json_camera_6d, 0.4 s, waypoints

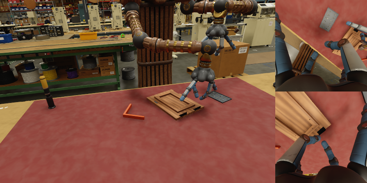R 364 27 993, -1 91 41, 53 36 -77, 10, tips 0 -15 179, 145 0 158, 0 15 179, -145 0 158. L 515 -265 1133, 5 89 45, 18 43 -88, 40, tips 0 30 179, 146 0 158, 0 -30 179, -146 0 157. Base. Camera 589, -5 -89 -44
{"right": {"position": [0.364, 0.027, 0.993], "rotation": [0.849, -0.208, 0.486, 0.528, 0.359, -0.770], "gripper": 0.010, "thumb": [0.000, -0.015, 0.179], "index": [0.145, 0.000, 0.158], "middle": [0.000, 0.015, 0.179], "ring": [-0.145, 0.000, 0.158]}, "left": {"position": [0.515, -0.265, 1.133], "rotation": [0.983, -0.124, 0.134, 0.175, 0.433, -0.884], "gripper": 0.040, "thumb": [0.000, 0.030, 0.179], "index": [0.146, 0.000, 0.158], "middle": [0.000, -0.030, 0.179], "ring": [-0.146, 0.000, 0.157]}, "base": [0.000, 0.000, 0.000]}

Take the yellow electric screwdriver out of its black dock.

{"right": {"position": [0.364, 0.015, 0.986], "rotation": [0.849, -0.208, 0.486, 0.528, 0.359, -0.770], "gripper": 0.011, "thumb": [0.000, -0.015, 0.179], "index": [0.146, 0.000, 0.158], "middle": [0.000, 0.015, 0.179], "ring": [-0.145, 0.000, 0.158]}, "left": {"position": [0.515, -0.266, 1.133], "rotation": [0.983, -0.125, 0.134, 0.175, 0.433, -0.884], "gripper": 0.040, "thumb": [0.000, 0.029, 0.179], "index": [0.146, 0.000, 0.158], "middle": [0.000, -0.030, 0.179], "ring": [-0.147, 0.000, 0.157]}, "base": [0.000, 0.000, 0.000]}
